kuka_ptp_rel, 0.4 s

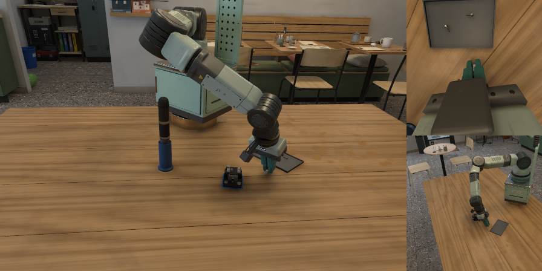R joints -26 85 59 92 -59 52 -81, 143 427 22, -38 -1 -92, -3 100 0, 7. Camera 868 742 508, -70 -55 -45, -63 77 3

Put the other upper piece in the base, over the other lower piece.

PTP_REL {A1 -2.60, A2 -11.14, A3 -4.92, A4 9.68, A5 -10.22, A6 -2.45, A7 5.42}
GRIP(0.2)
